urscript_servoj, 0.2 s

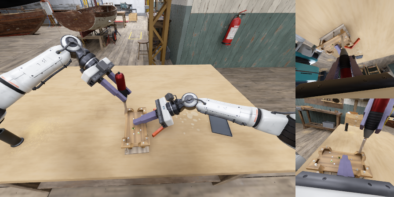R joints 65 39 -85 95 -53 39 -69, 445 42 847, -4 89 -46, 100 5 1, 0. L joints 79 34 -65 72 -61 90 109, 503 82 968, -24 -67 -70, 94 -35 1, 36. Torso joints 298. Base. Camera 151 -3 1273, 73 -2 -68, -3 -100 0
servoj([1.1318, 0.6894, -1.4760, 1.6618, -0.9289, 0.6814, -1.2065]) # right
rq_move(255) # right
servoj([1.3731, 0.5982, -1.1325, 1.2520, -1.0673, 1.5795, 1.9012]) # left
rq_move(183) # left
set_torso([0.298])
set_base([0.000, 0.000, 0.0000])

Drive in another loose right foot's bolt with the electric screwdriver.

servoj([1.1339, 0.6852, -1.4851, 1.6550, -0.9364, 0.6842, -1.2004]) # right
servoj([1.3659, 0.5921, -1.1375, 1.2405, -1.0721, 1.5790, 1.8918]) # left
rq_move(255) # left
set_base([0.000, 0.000, 0.0004])
